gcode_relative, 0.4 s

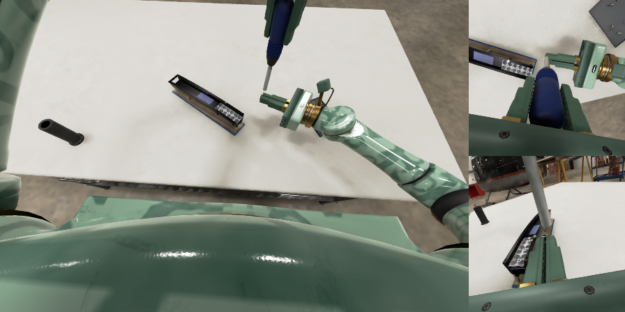R 500 -65 113, 42 90 -8, 91 -42 -1, 2. L 510 -62 286, 0 0 -100, -50 -86 0, 32. Base. Camera 166 3 485, 36 2 -93, 7 -100 0

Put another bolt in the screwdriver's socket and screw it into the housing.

T1 G91 G1 X0.0 Y0.0 Z0.0 A0.0 B0.0 C0.0 S0.0
T2 G91 G1 X-3.8 Y3.1 Z-3.1 A0.0 B0.0 C0.0 S0.5
